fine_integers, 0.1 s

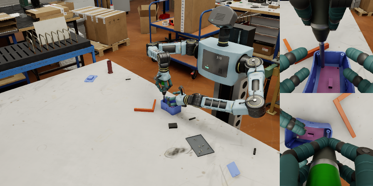R 415 -149 143, -1 -1 -100, 17 -98 1, 0, tips 21 -3 125, 19 8 128, -19 8 128, -19 -13 129. L 402 -105 94, 9 -95 -29, -100 -9 0, 54, tips 19 35 118, 19 -35 118, -19 -35 118, -19 35 118. Base. Camera 1330 863 929, -50 -70 -51, -79 61 -6
41519,-14910,14341,31189,2715,-143,0,2115,-251,12473,1857,824,12750,-1857,763,12758,-1857,-1293,12949,40178,-10475,9370,14970,-13731,11145,5371,1858,3515,11795,1857,-3476,11776,-1857,-3485,11761,-1857,3497,11757,0,0,0

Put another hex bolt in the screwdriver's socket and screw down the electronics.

41562,-14983,12999,31214,2705,-244,0,1813,942,11773,1857,-2078,10658,-1857,-2133,10659,-1857,2202,10551,40307,-10527,9299,14985,-13728,11122,5414,1856,3553,11735,1857,-3506,11781,-1857,-3515,11766,-1857,3534,11762,2,20,0
